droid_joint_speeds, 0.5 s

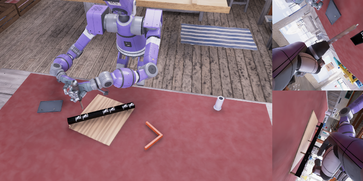R joints 34 39 5 99 107 -61 -147, 543 -241 90, 90 32 -28, -34 94 0, 3, tips 17 34 106, 18 60 108, 6 44 74, -10 40 66. L joints 90 7 -54 74 63 -28 -101, 695 -153 218, 93 -32 -16, 34 94 9, 0, tips 36 -65 101, 20 -36 70, 6 -35 69, -9 -32 65. Torso joints 355. Base. Camera 1407 366 1082, -70 -16 -70, -21 98 -1

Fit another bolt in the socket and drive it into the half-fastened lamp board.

[-0.03, 0.16, -0.17, 0.44, -1.37, 0.54, 1.83, 0.97, 0.000, 0.000, 0.000, 0.000, 0.000, 0.000, 0.000, 0.000, 0.000, 0.000, 0.000, 0.000, 0.05, -0.06, -0.03, -0.31, 0.40, 0.12, -0.45, 1.00, 0.000, 0.000, 0.000, 0.000, 0.000, 0.000, -0.002, -0.002, 0.002, 0.000, 0.000, 0.000, 0.002, 0.000, 0.000, 0.000]
